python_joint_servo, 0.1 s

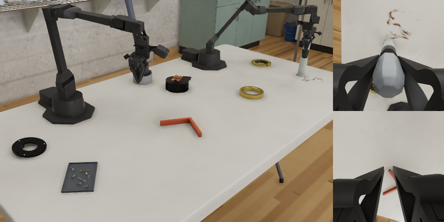R joints 31 -7 105 0 82 0, 332 -304 191, 0 1 -100, -52 85 1, 16. L joints -29 36 49 0 95 -14, 520 720 157, 0 0 -100, 25 -97 0, 33. Camera 1310 -1138 703, -63 63 -45, 70 71 2
right.servo_j([0.546, -0.129, 1.828, 0.005, 1.439, -0.006])
right.gripper.move(0.016)
left.servo_j([-0.499, 0.630, 0.856, 0.001, 1.656, -0.250])
left.gripper.move(0.033)

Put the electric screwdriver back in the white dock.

left.servo_j([-0.498, 0.625, 0.874, 0.002, 1.642, -0.250])
left.gripper.move(0.029)
